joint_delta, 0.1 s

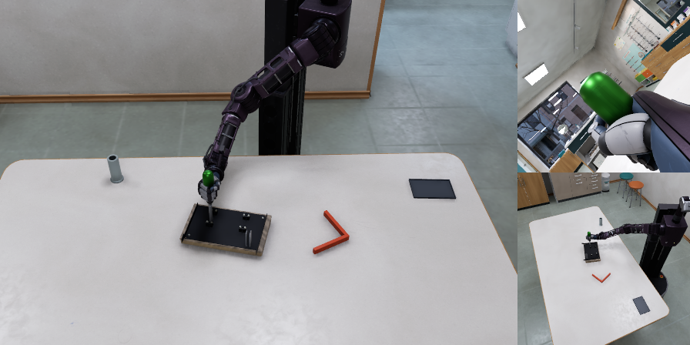R joints -51 34 62 50 40 34 112, -11 -768 207, 85 -51 9, -52 -84 13, 0, tips 29 54 86, 17 31 58, 5 30 57, -8 26 54, -18 26 52. Torso joints 688. Base. Camera 568 -1790 1328, -30 69 -66, 91 41 1

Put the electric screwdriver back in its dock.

R498499501503500497499500t499501498i501508488m500510493r498510492l500508488 B500500500
